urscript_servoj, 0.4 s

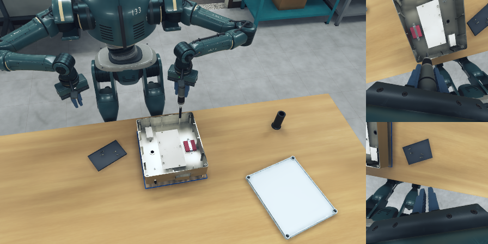R joints 78 62 -77 134 -93 95 -134, 326 -215 1025, 0 1 -100, 42 -91 -1, 8. L joints 82 59 -79 130 89 -95 41, 346 206 1038, 1 -1 -100, -50 -87 0, 30. Torso joints 463. Base. Camera 1213 -8 1978, -60 16 -79, 20 98 4
servoj([1.3530, 1.0758, -1.3506, 2.3345, -1.6219, 1.6573, -2.3308]) # right
rq_move(236) # right
servoj([1.4237, 1.0225, -1.3753, 2.2649, 1.5508, -1.6641, 0.7140]) # left
rq_move(186) # left
set_torso([0.463])
set_base([0.000, 0.000, 0.0000])

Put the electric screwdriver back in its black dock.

servoj([1.3515, 1.0762, -1.3521, 2.3353, -1.6248, 1.6563, -2.3305]) # right
rq_move(234) # right
servoj([1.3958, 1.3034, -1.3301, 2.2067, 1.5732, -1.6453, 0.3792]) # left
rq_move(255) # left
